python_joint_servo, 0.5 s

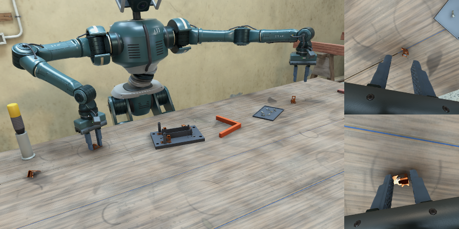R joints 101 69 -126 112 -96 65 21, 388 -342 20, 0 0 -100, 38 -92 0, 30. L joints 82 61 -71 36 -102 94 -67, 476 642 133, 0 0 -100, -66 -75 0, 35. Torso joints 328. Base. Camera 1364 -434 529, -84 37 -40, 43 90 -6
right.servo_j([1.766, 1.204, -2.197, 1.954, -1.677, 1.130, 0.359])
right.gripper.move(0.030)
left.servo_j([1.423, 1.071, -1.231, 0.635, -1.784, 1.633, -1.176])
left.gripper.move(0.035)
torso.move(0.328)
base.move(0.000, 0.000, 0.000)

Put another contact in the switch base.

right.servo_j([1.696, 1.214, -2.129, 1.951, -1.700, 1.144, 0.358])
left.servo_j([1.420, 1.071, -1.248, 0.633, -1.771, 1.623, -1.176])
torso.move(0.331)
